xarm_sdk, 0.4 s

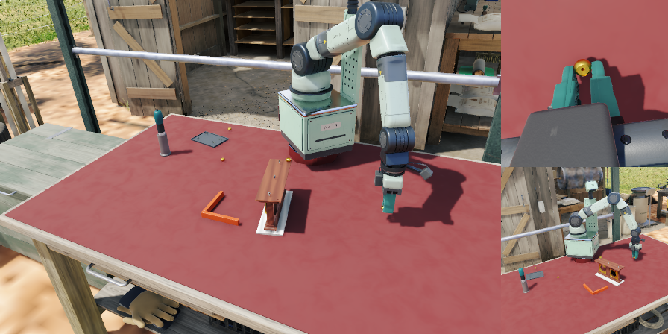R -21 473 51, 0 0 -100, -51 -86 1, 17. Camera 602 1271 760, -22 -84 -50, -95 29 -7
arm.set_servo_cartesian([-20.6, 472.9, 50.7, 179.7, 0.0, -30.5])
arm.set_gripper_position(151)

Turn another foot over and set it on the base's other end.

arm.set_servo_cartesian([26.8, 478.4, 130.7, 179.8, 0.1, -29.8])
arm.set_gripper_position(127)
